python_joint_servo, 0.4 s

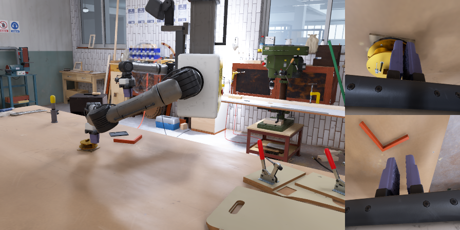R joints 87 60 -83 106 95 -97 66, 490 -330 264, -8 3 -100, -34 -94 0, 14. L joints 65 9 -79 72 64 -88 52, 565 -8 61, 1 0 -100, 16 99 0, 5. Torso joints 314. Base. Camera -161 1422 557, 20 -95 -22, -98 -21 1
right.servo_j([1.523, 1.049, -1.442, 1.842, 1.650, -1.700, 1.148])
right.gripper.move(0.014)
left.servo_j([1.129, 0.156, -1.382, 1.255, 1.116, -1.535, 0.902])
left.gripper.move(0.005)
torso.move(0.314)
base.move(0.000, 0.000, 0.000)

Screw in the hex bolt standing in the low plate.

right.servo_j([1.524, 1.049, -1.442, 1.843, 1.651, -1.700, 1.148])
left.servo_j([1.190, 0.181, -1.476, 1.243, 1.209, -1.464, 0.004])
left.gripper.move(0.006)
